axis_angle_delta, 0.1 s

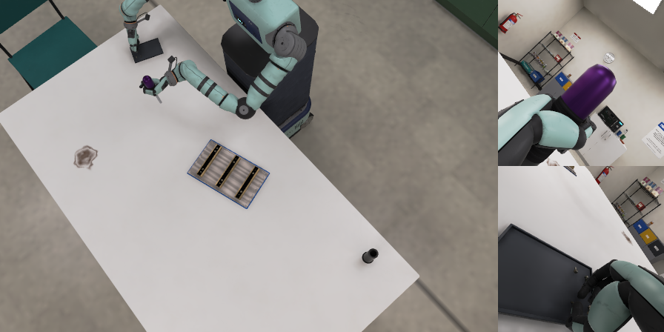R 460 -446 7, 0 0 -100, 73 69 0, 1, tips 14 30 90, 15 50 92, 5 36 62. L 620 -59 325, 71 -69 10, -70 -72 1, 0, tips 30 -52 87, 16 -29 66, 4 -26 63. Base. Camera 829 980 1909, -19 -29 -94, -76 64 -5

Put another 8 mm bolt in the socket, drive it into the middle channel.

right position: -0.1 0.1 -0.6; rotation: -0.08 0.37 0.93 0.5; gripper: 0.1; thumb: 0.0 0.1 0.0; index: -0.1 -0.1 0.0; middle: 0.0 0.0 0.0
left position: 0.0 0.0 0.1; rotation: 0.61 0.79 0.01 0.3; thumb: -0.2 -1.2 -0.7; index: 0.1 -0.8 -2.4; middle: 0.0 -1.3 -1.7
base: 0.0 0.0 0.0
